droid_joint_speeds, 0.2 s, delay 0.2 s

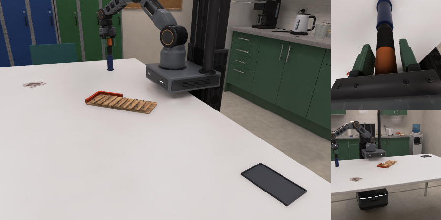R joints 65 43 75 1 71 8, 288 -474 174, -4 15 -99, -96 -29 -1, 48. Torso joints 480. Base. Camera 726 1208 469, -42 -81 -41, -89 45 3

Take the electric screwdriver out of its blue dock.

[0.00, 0.00, 0.00, 0.00, 0.00, 0.00, 0.91, 0.000, 0.000, 0.000, 0.00]
